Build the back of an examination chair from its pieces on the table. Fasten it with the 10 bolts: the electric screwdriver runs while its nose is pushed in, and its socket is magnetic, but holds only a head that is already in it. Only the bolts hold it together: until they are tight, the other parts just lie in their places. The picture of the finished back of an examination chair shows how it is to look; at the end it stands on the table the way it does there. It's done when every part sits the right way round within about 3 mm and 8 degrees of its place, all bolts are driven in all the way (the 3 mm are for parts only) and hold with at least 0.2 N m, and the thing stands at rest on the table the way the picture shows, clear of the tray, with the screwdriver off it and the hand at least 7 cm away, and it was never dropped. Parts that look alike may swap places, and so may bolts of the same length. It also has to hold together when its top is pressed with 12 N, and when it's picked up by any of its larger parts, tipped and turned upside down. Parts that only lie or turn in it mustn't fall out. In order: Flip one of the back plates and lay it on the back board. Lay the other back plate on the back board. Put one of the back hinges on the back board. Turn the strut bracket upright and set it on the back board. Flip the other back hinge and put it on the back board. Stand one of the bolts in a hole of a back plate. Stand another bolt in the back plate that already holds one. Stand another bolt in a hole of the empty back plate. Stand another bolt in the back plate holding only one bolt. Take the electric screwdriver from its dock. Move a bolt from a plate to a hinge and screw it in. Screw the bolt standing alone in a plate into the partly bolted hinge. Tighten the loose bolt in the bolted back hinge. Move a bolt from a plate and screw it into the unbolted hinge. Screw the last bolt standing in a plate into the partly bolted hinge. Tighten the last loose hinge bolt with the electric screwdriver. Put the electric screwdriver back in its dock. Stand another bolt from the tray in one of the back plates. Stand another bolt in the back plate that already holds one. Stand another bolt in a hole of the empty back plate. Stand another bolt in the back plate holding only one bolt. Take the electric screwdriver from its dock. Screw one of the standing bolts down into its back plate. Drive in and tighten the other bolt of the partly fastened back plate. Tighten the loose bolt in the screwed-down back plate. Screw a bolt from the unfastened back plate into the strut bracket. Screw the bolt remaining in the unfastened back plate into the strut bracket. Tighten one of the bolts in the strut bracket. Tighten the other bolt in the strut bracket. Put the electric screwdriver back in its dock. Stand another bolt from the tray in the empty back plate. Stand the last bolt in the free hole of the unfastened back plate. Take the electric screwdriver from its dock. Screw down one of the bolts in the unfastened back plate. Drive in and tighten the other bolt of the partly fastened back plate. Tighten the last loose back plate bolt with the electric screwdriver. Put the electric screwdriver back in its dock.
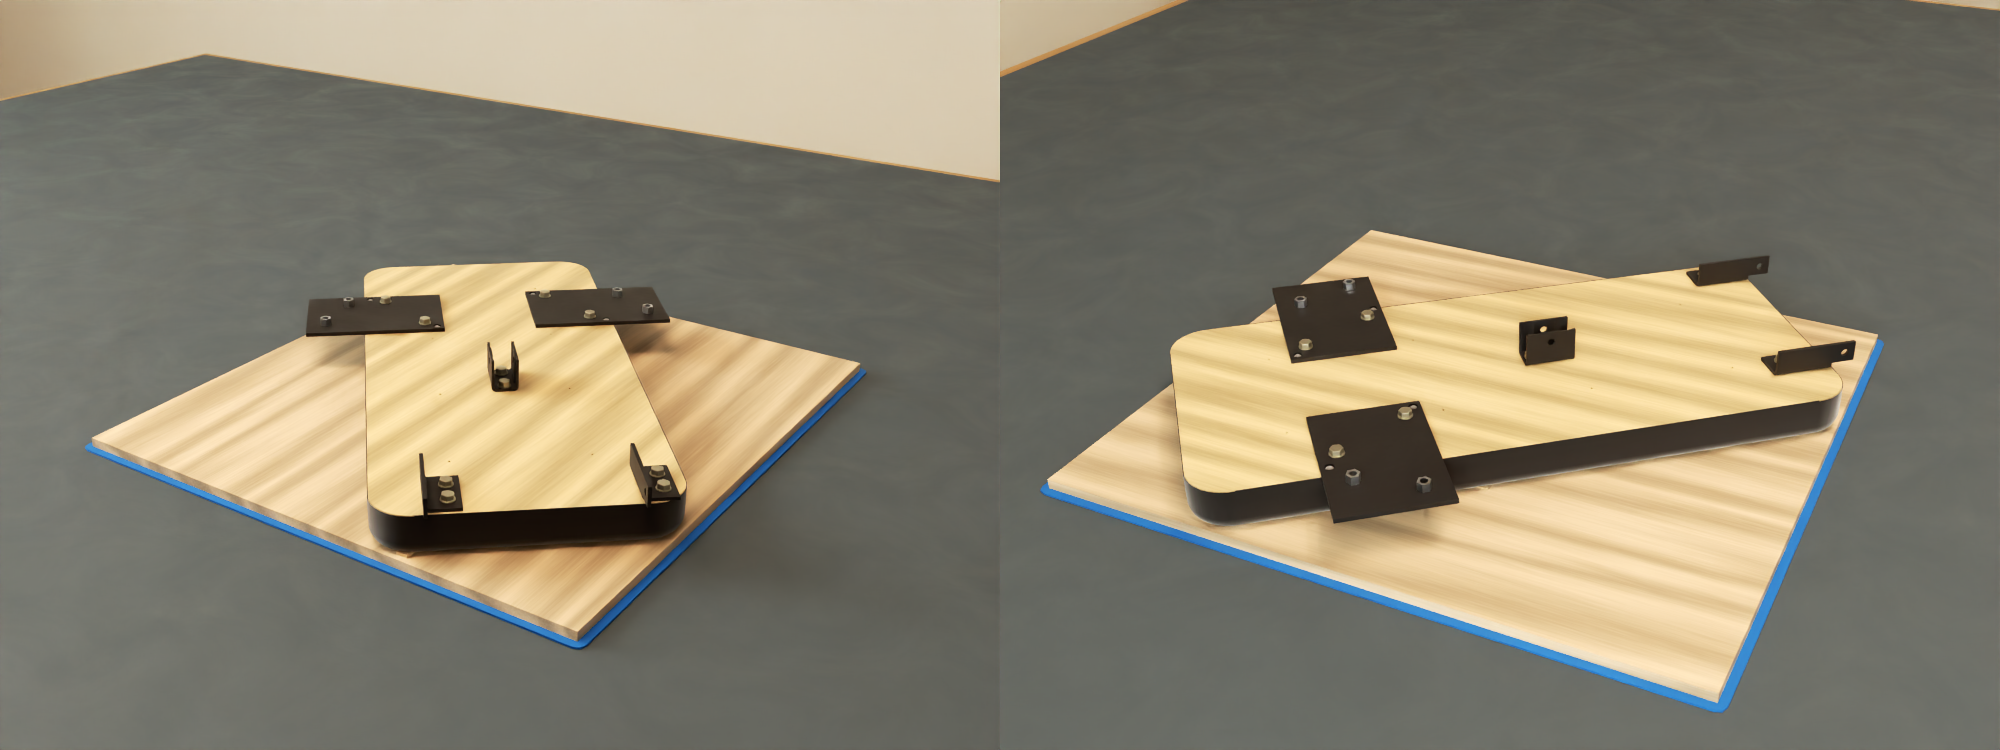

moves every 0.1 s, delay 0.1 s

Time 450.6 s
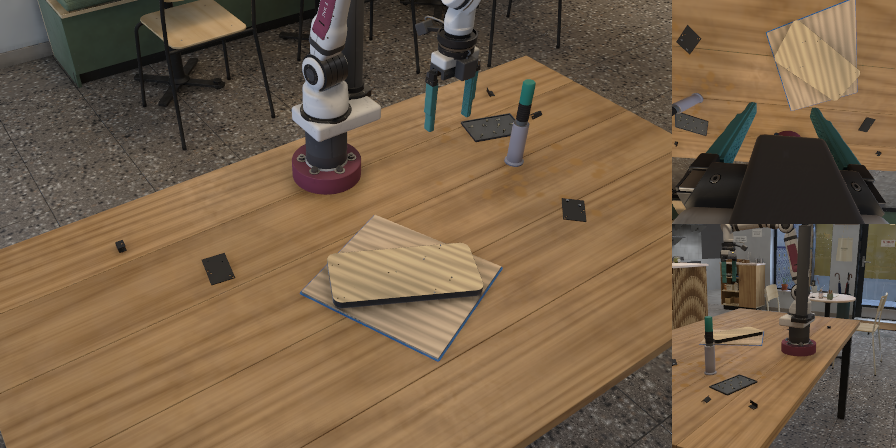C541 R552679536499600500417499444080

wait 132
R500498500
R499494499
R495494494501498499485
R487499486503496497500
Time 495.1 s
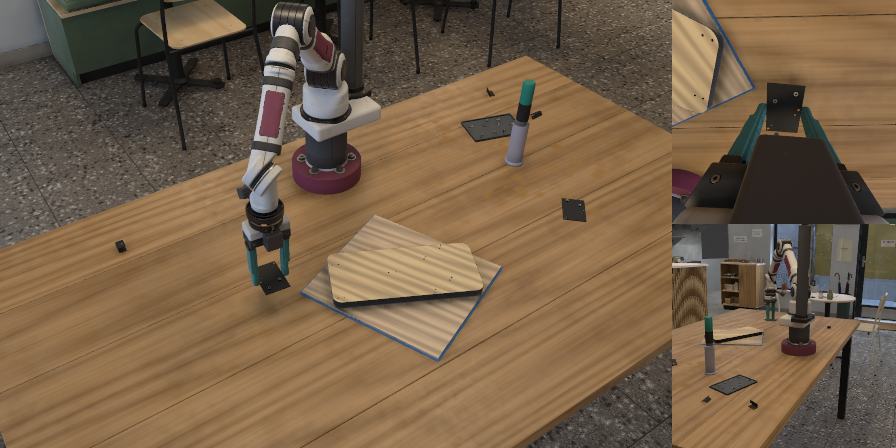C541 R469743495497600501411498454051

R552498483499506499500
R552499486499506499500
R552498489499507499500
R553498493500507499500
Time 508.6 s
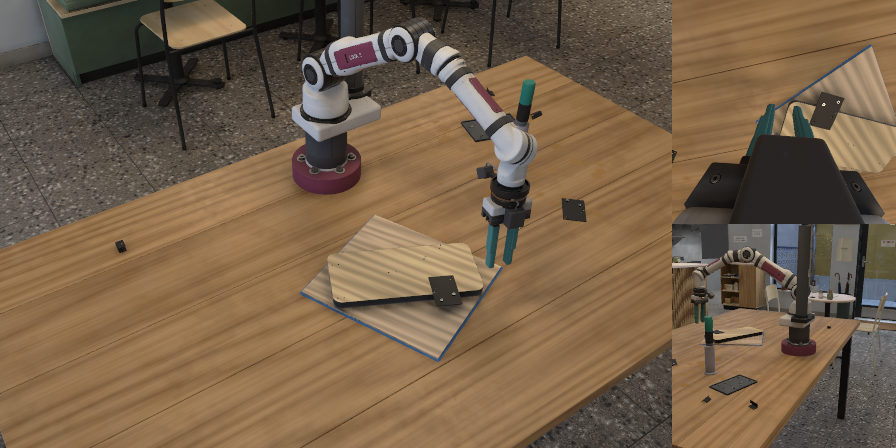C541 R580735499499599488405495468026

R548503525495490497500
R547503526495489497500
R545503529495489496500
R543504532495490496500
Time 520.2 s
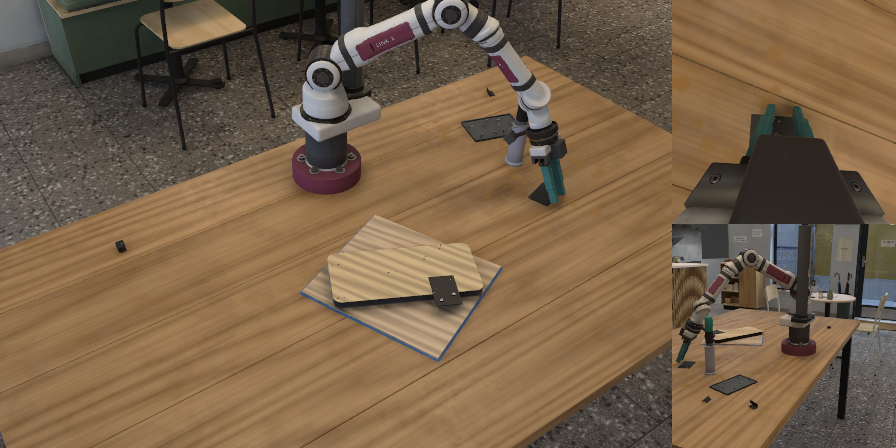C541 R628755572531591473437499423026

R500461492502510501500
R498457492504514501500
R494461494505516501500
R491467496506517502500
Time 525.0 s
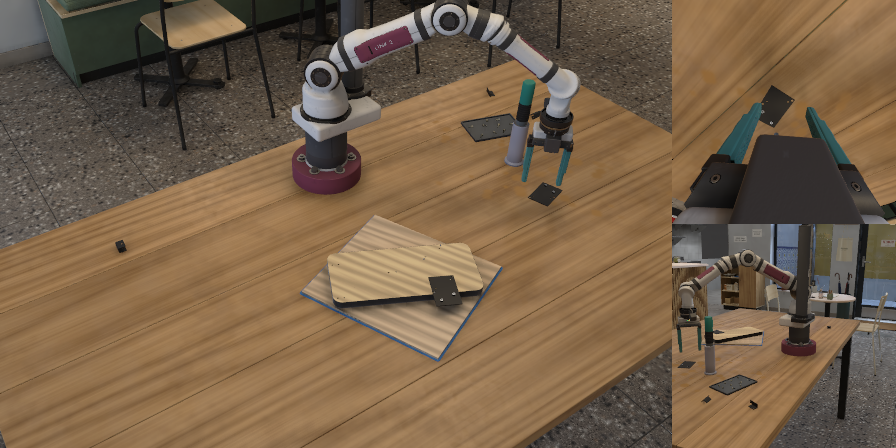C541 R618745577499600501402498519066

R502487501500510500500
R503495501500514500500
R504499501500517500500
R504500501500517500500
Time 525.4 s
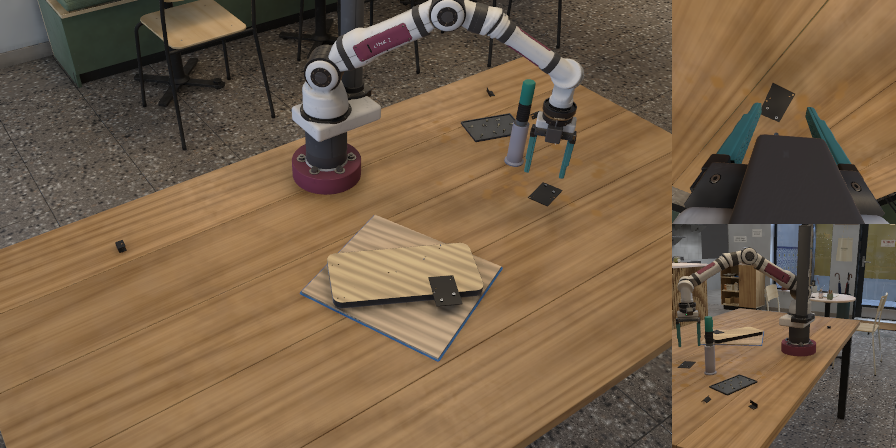C541 R619739578499600501406499533066

R503500501500517500500
R503501501500516500500
R503508501500512500500
R502516501500508500500
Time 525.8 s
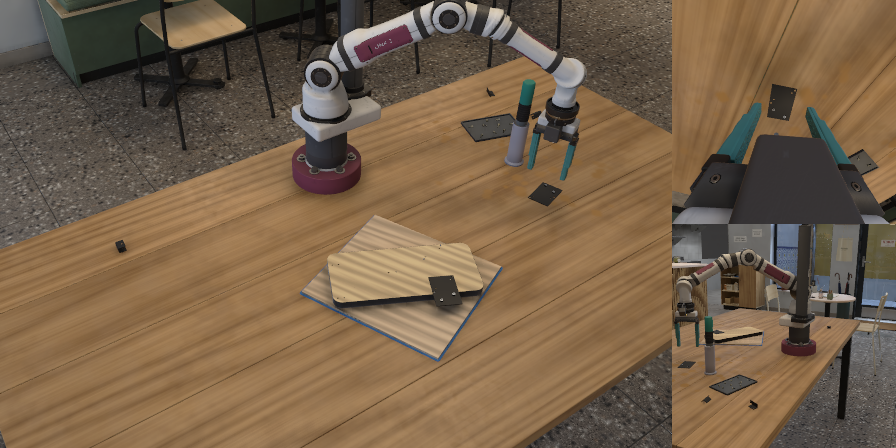C541 R621739578499600501417499556066

R501518501500505500500
R500514501
R500508501
hold
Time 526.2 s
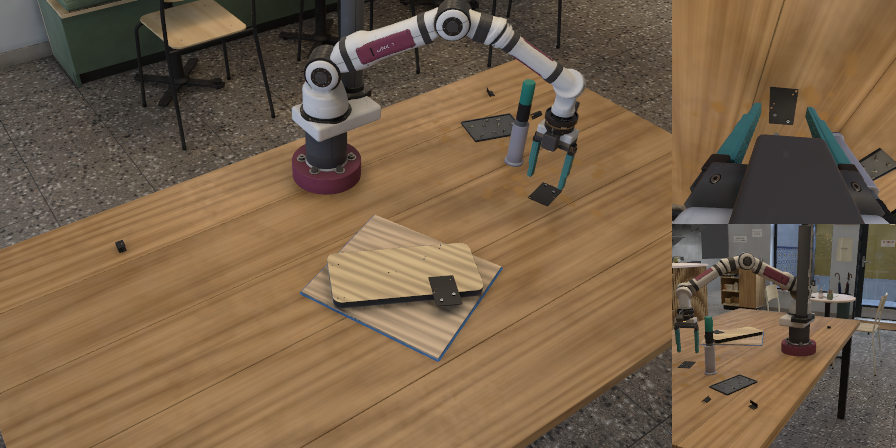C541 R622746579499600502422498563066

hold
hold
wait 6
R501501500
R502503501
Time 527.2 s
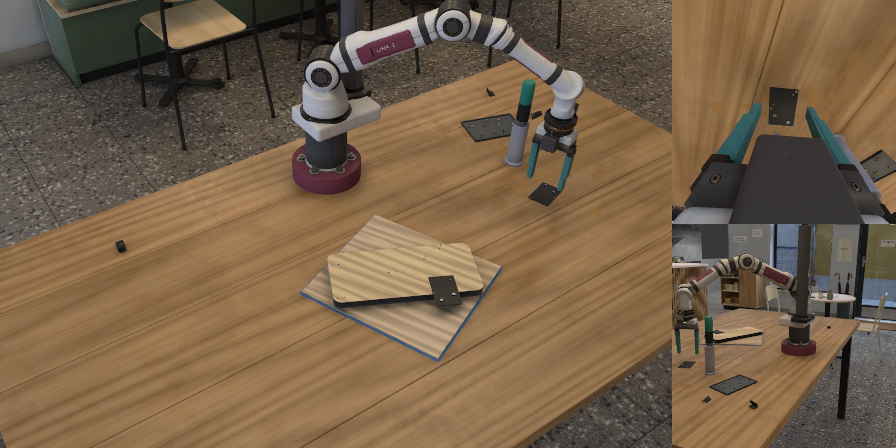C541 R622747579499600502422498563066

R504506504
R506510506
R505514506
R505515506
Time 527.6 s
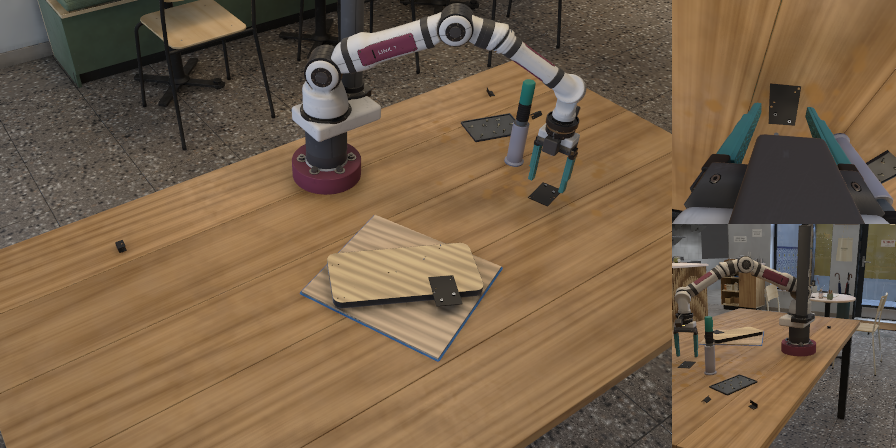C541 R624750581499600501422498563066

R504515505500500499500
R502513503
R501510501
R501507501
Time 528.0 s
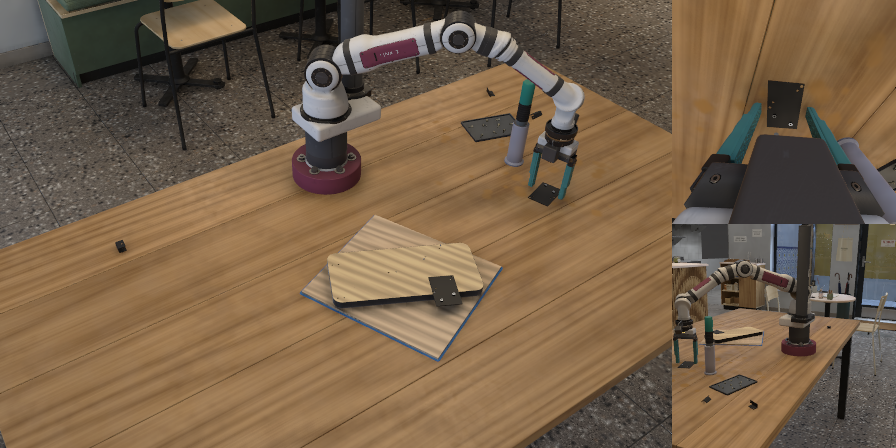C541 R625756582499600501422499563066

R501504500
R500502500
hold
hold
R500500500500500500460
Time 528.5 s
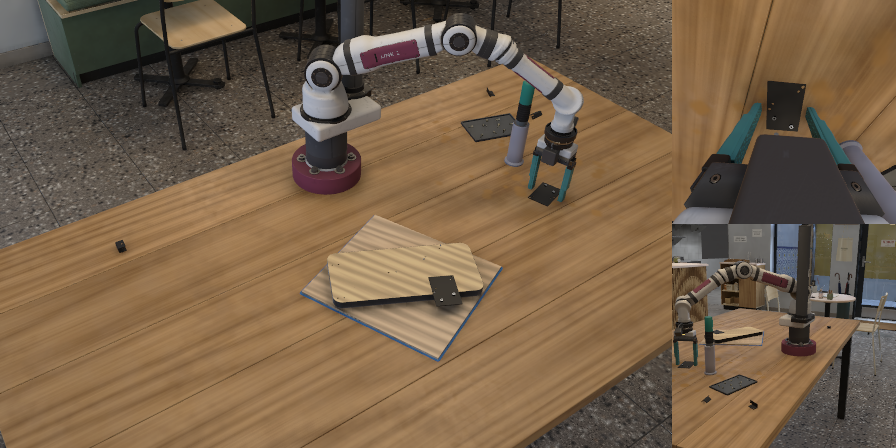C541 R625758582500600501422499563066

R500500500500500500460
R500500500500500500460
hold
R500500500500500500460
R500500500500500500490
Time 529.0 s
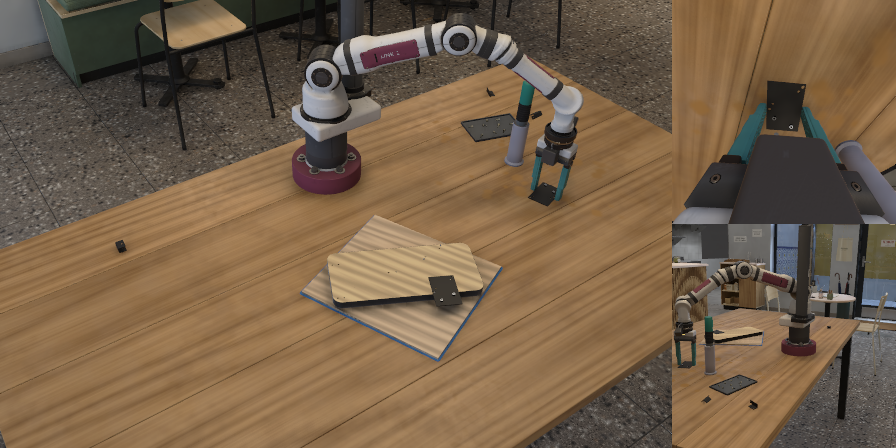C541 R625758583500600501422499563051

R500500500500500500490
R500500500500500500490
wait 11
R500499500
R500496499
R499491497500499500500
R495486491500498500500
R491482483500496500500
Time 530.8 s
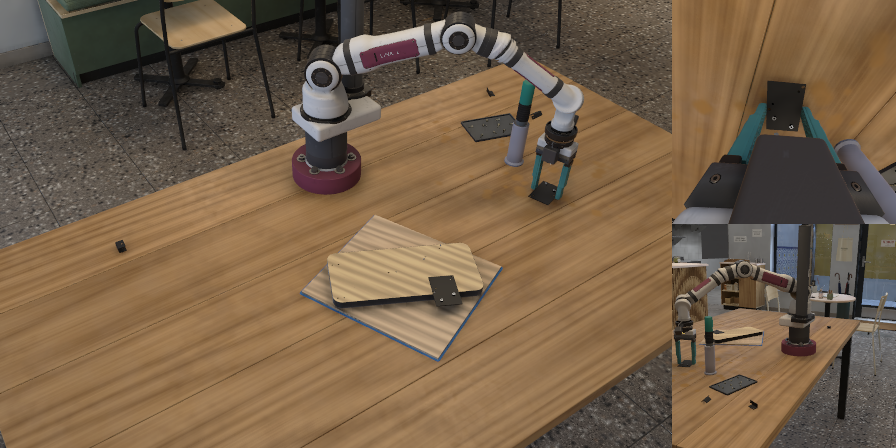C541 R625756582500600501422499562051

R485482473500493501500
R479485465499491501500
R474490460499489501500
R471494458499488501500
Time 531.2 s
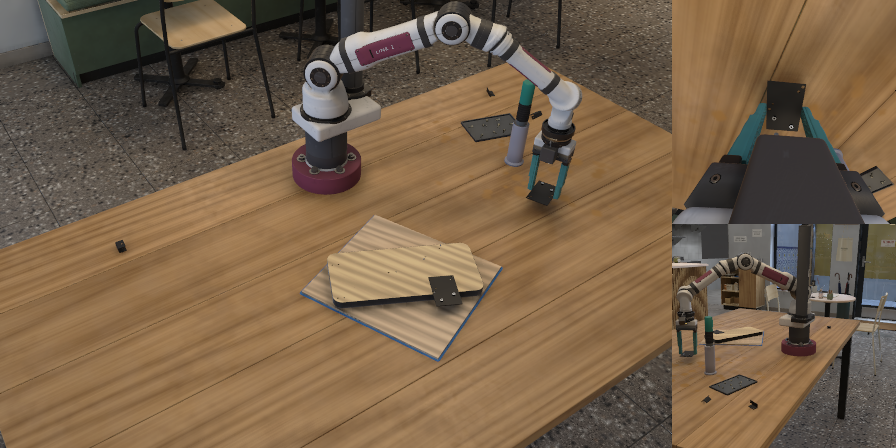C541 R618749571500600501416499555051

R467496459500488501500
R465496461500488501500
R463496463499488501500
R462496467499489501500
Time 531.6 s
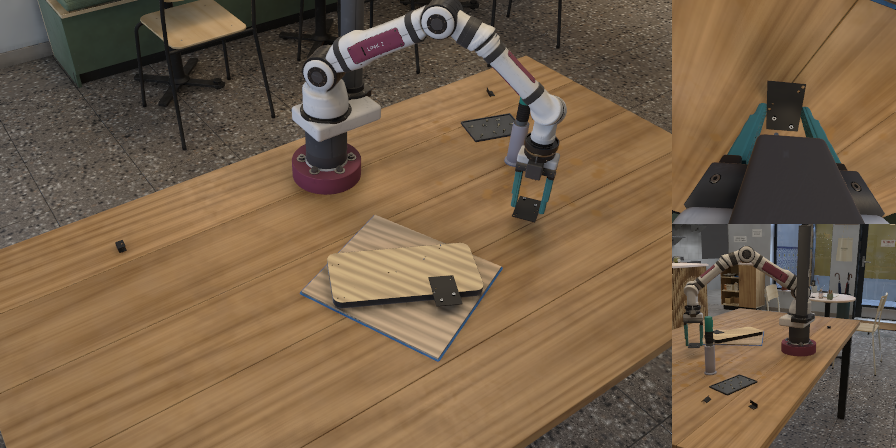C541 R604747553500600502408500538051

R460496471500489502500
R458496473500488502500
R456497475500487501500
R454497478499487501500
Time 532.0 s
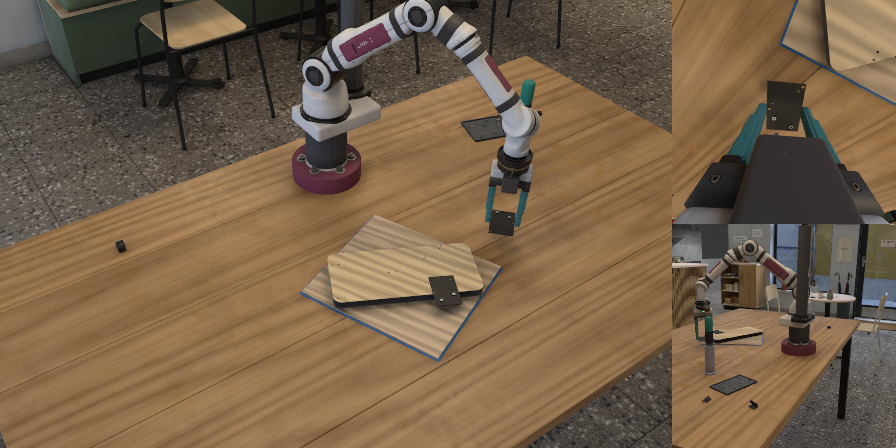C541 R589745541500600501403499524051

R453497481499487501500
R453498483500488501500
R452499487500488501500
R455500491500489502500
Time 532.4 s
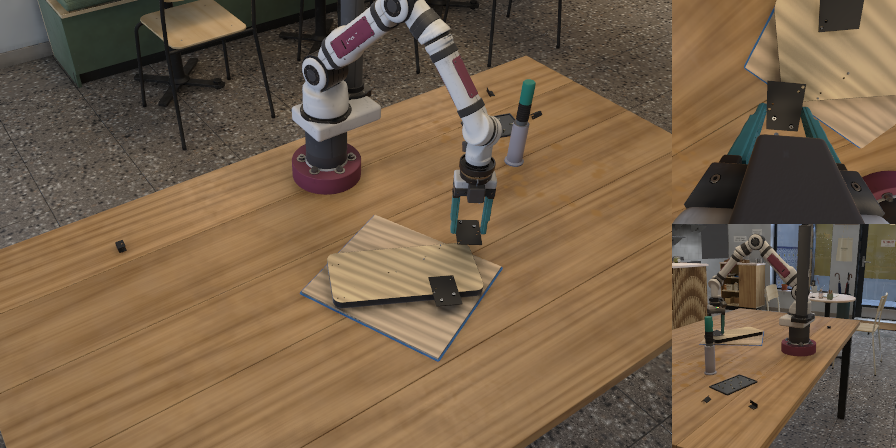C541 R569744532500600501400500505051

R464506495500491502500
R474512498500493501500
R485512499500496501500
R494509500
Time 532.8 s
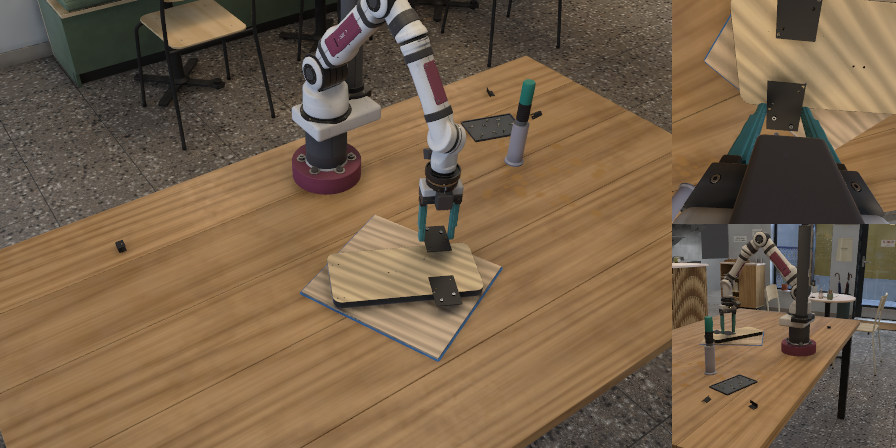C541 R550746528500600501401500488051

R498505501
hold
R500500500
hold
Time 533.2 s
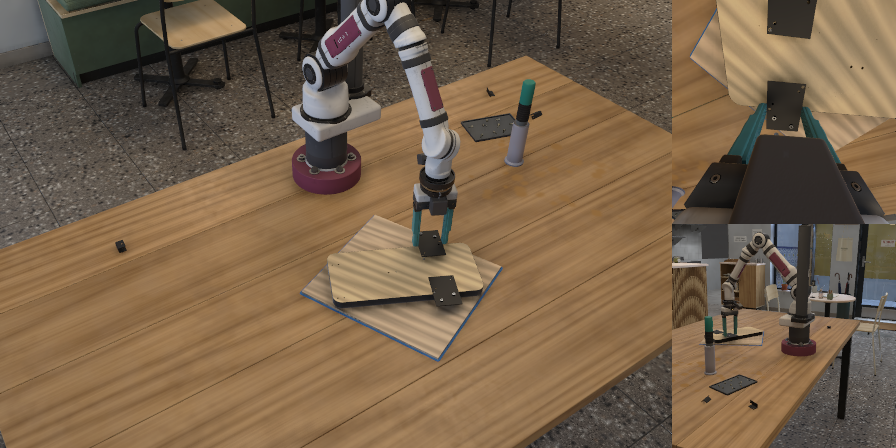C541 R548749529499600501401499487051

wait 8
R501501500
R502502500
R502502501
R501502501
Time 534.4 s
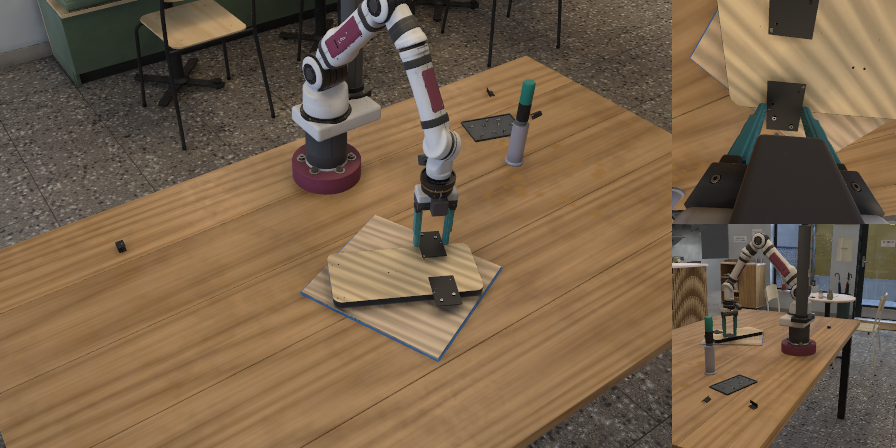C541 R549749529499600501401499487051

R500502501
R500503500
R500503500
R500503500
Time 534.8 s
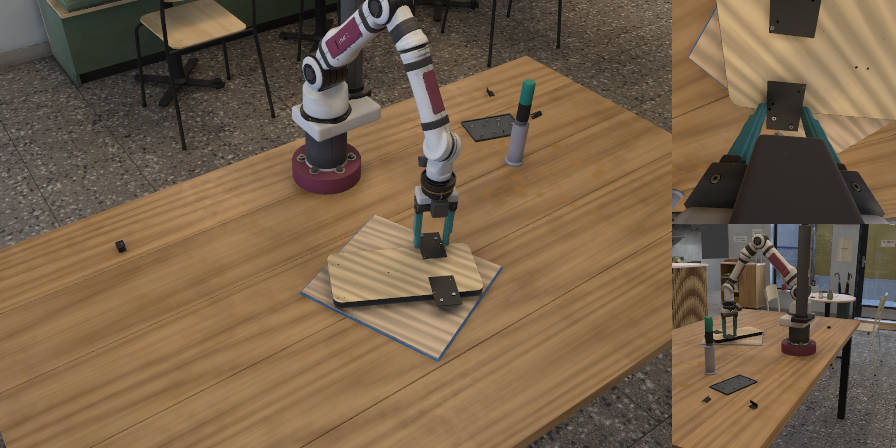C541 R549750529499600501401499487051

R500502500
hold
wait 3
R500501500500500500515
hold
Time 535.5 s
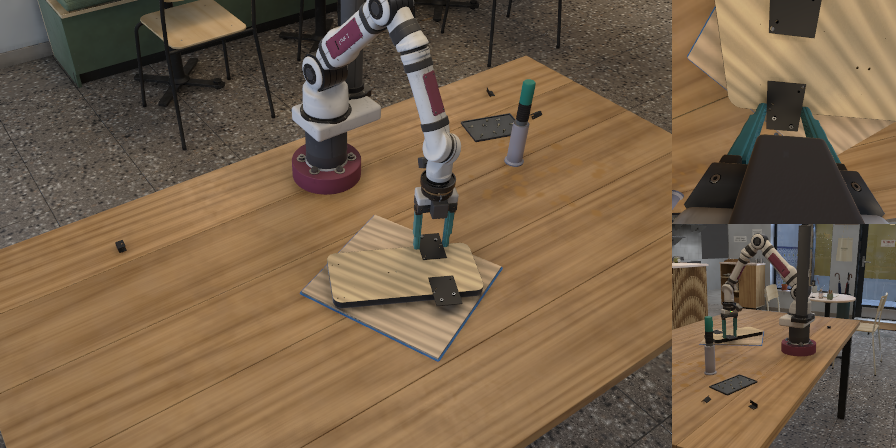C541 R549751529499600501401499487051

hold
hold
R500499500
R500495500
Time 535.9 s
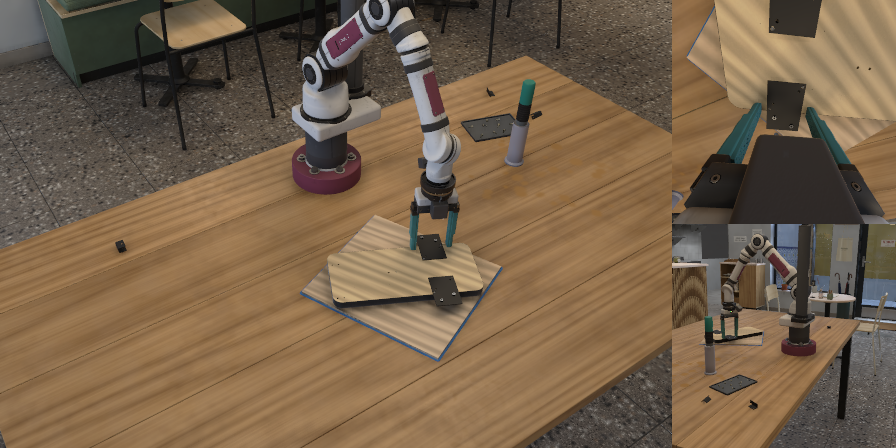C541 R549751529499600501401499487066

R500491499
R500485495
R501481492
R501482491
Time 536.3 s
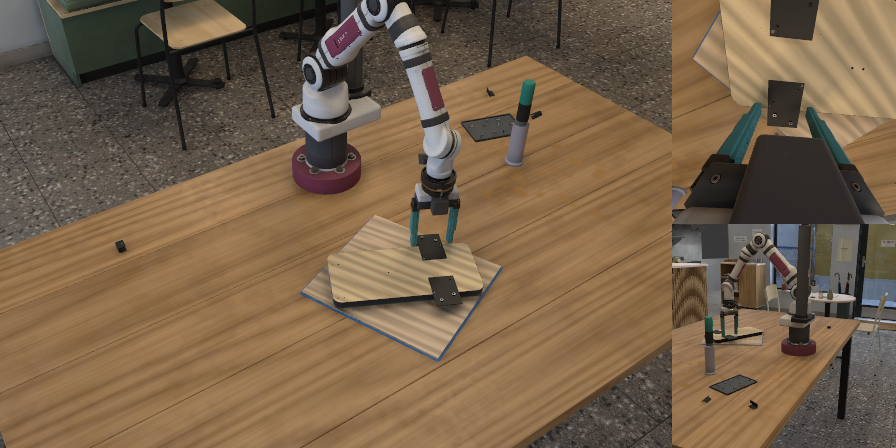C541 R549747528499600501401499487066

R501485491
R501489492499500500500
R500494494
R500498497
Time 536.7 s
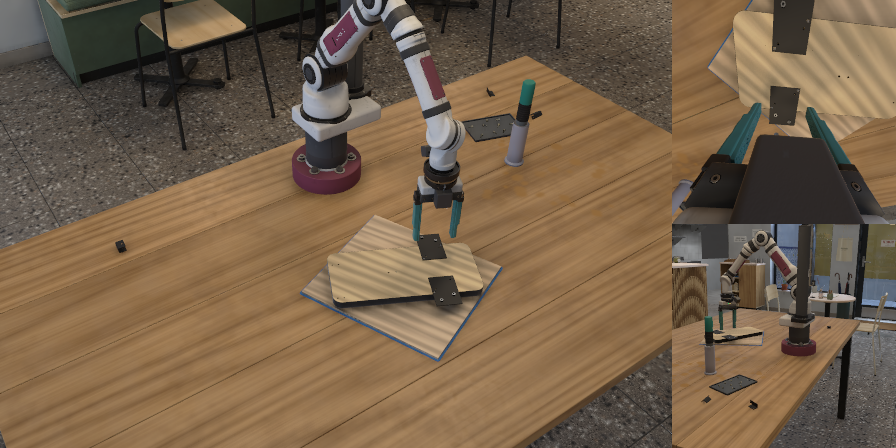C541 R549741524499600501401499487066

hold
hold
hold
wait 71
R500498500
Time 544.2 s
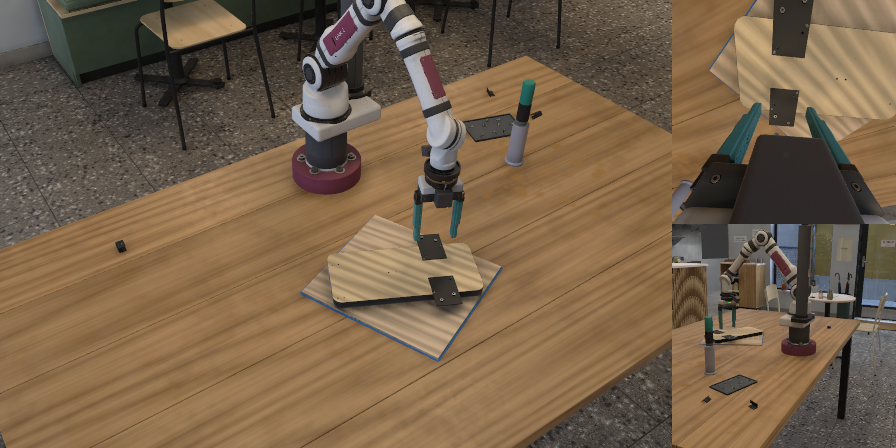C541 R550740523499600500401499487066

R500495500500500500460
R501489500500500500460
R501482501500500500460
R502473502500499500460
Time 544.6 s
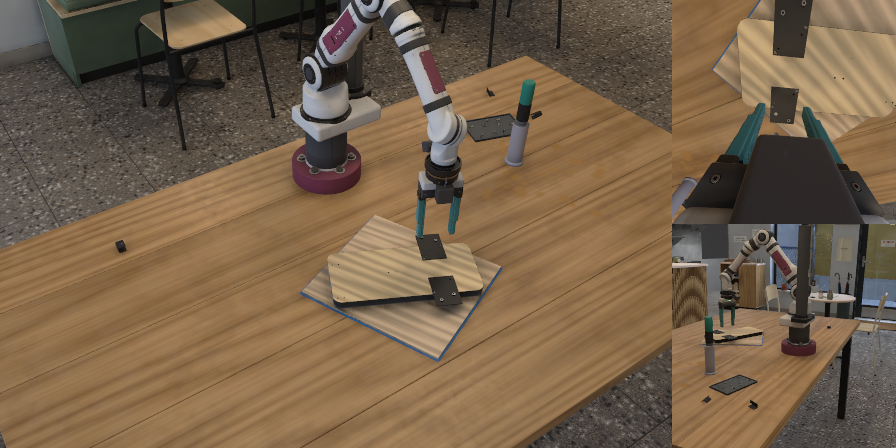C541 R550736523499600500401499487047

R503464504501499501472
R503457507
R505451508
R507450511500500500500
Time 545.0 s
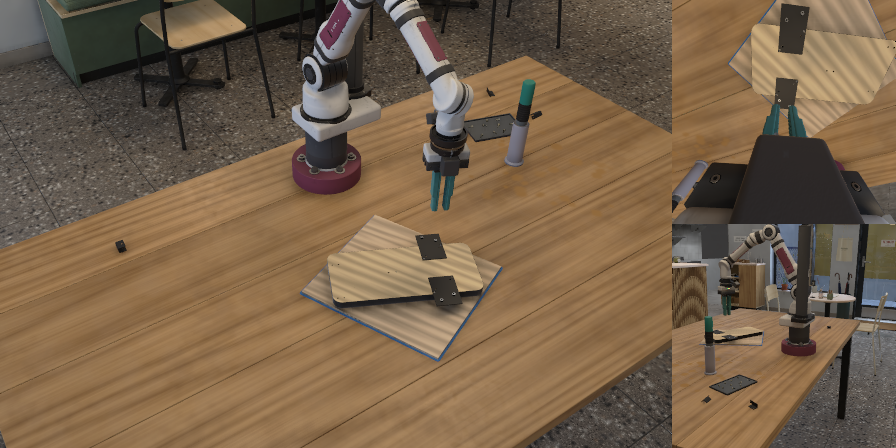C541 R551719526499600500401499487012

R508452514
R512455517501501499500
R517459520502501498500
R525467523502501498500
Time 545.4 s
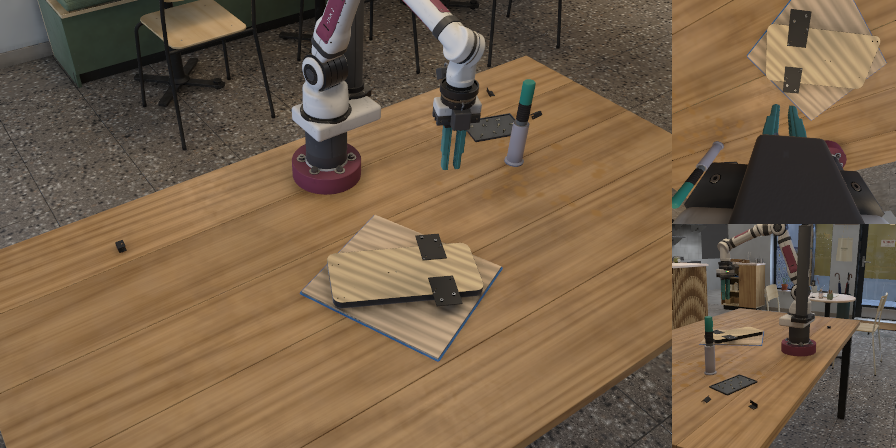C541 R556698532500600500401500487012

R535474527502501498500
R540484530502501498500
R540494533502500497500
R540500535502500497500
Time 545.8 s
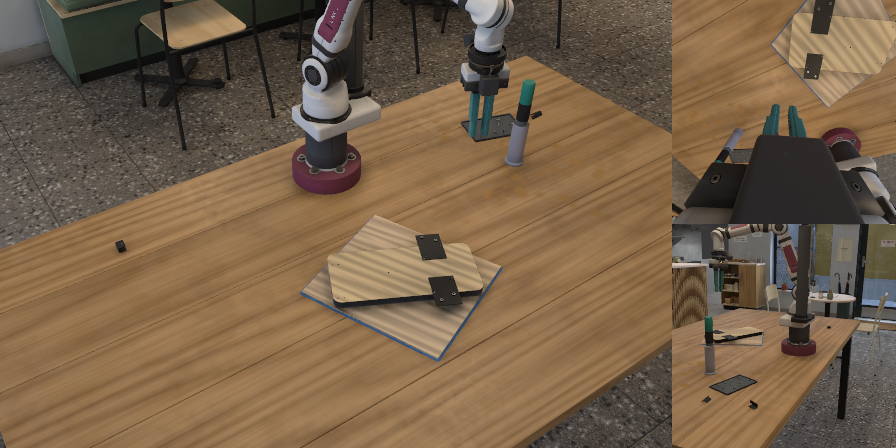C541 R571689544502600501401502488012

R541501535502501497500
R540502538503501497500
R537502543503500498500
R534502545503500498500
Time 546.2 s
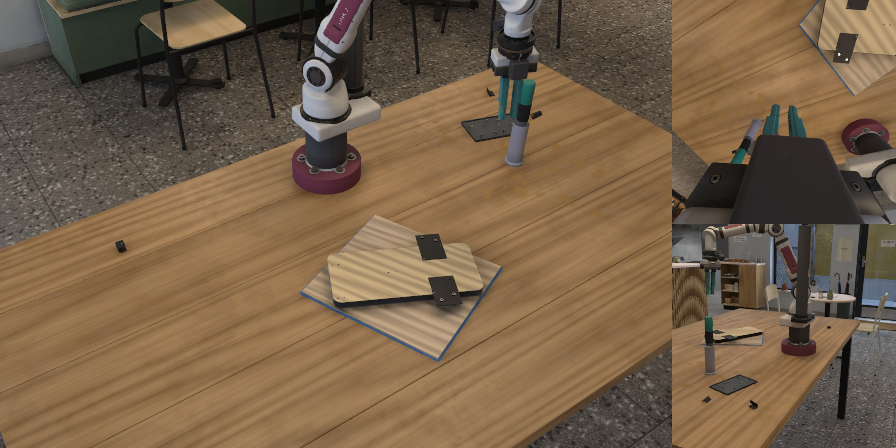C541 R588689560505600503401505489012

R531502543503500497500
R529502544504500498500
R527502547504500498500
R524503550504500498500
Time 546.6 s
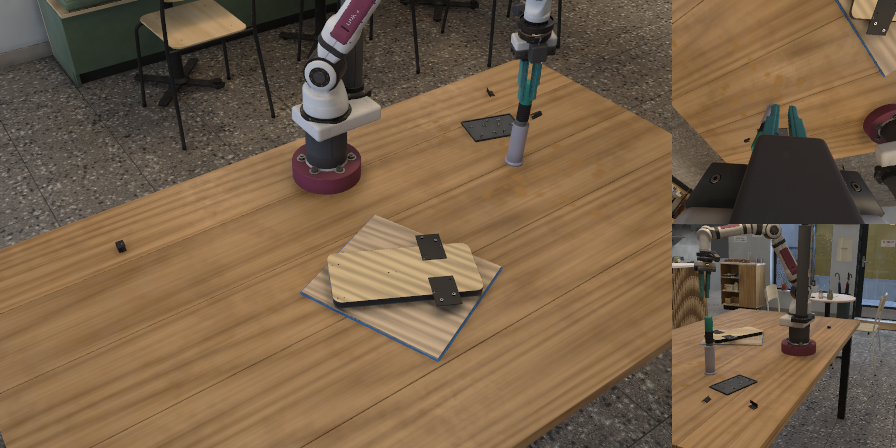C541 R601690579507600507401507490012

R521502551504500499500
R517502552504500499500
R514502552504500499500
R512502553504500499500
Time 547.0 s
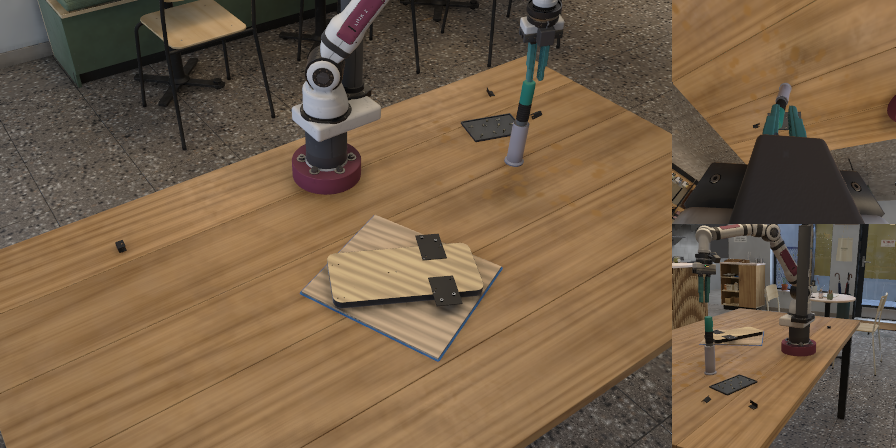C541 R609691601508599511401509490012

R510502553504500500500
R507502552504500500500
R506503552504500500500
R503504553504500500500
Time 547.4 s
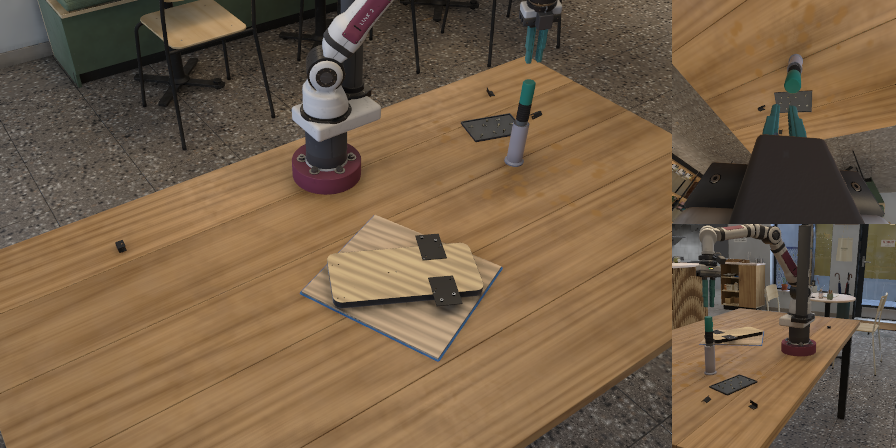C541 R613691624507599515401509490012

R499503554504499501500
R496504554504499501500
R495509555504500501500
R493514554504500501500
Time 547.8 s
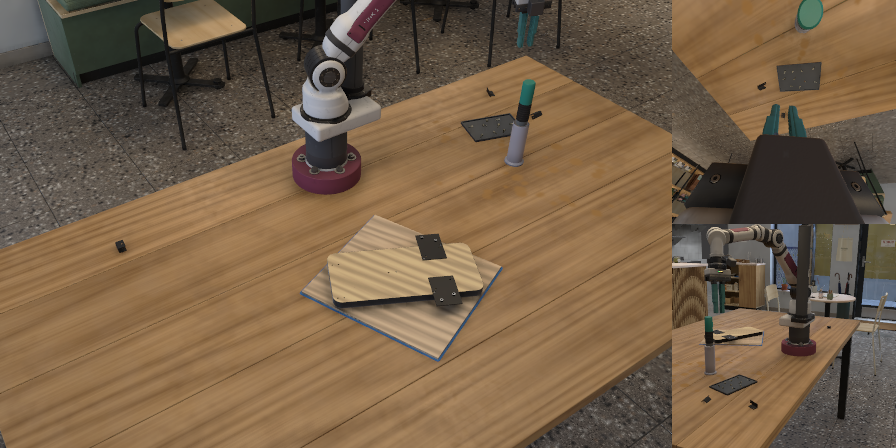C541 R612693647506598520401508490012

R492518552504499502500
R493524548504499502500
R496531544503499501500
R498537539503499501500
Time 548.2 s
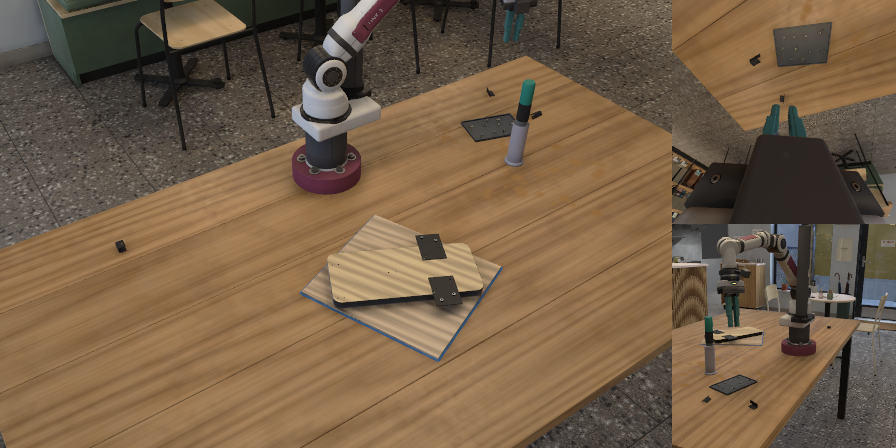C541 R610700666503597523401505489012

R499542535
R499546529502500501500
R499549524
R499549519
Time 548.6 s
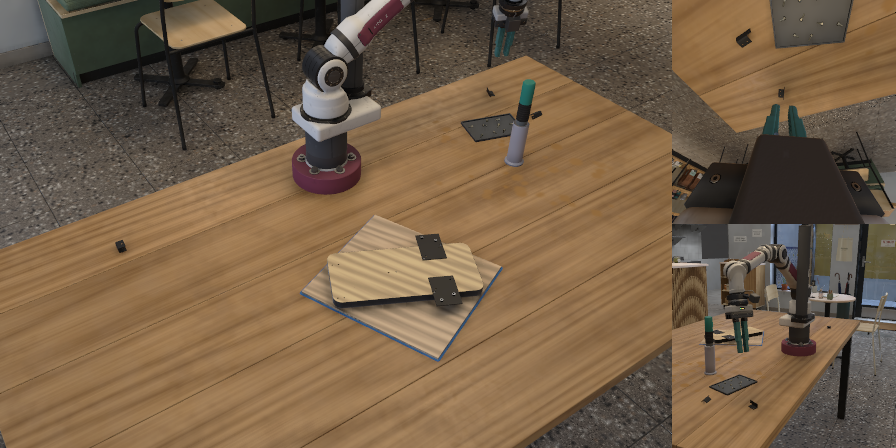C541 R609720682500597525401503489012

R499548515
R499542511501501500500
R500534506
R501526504
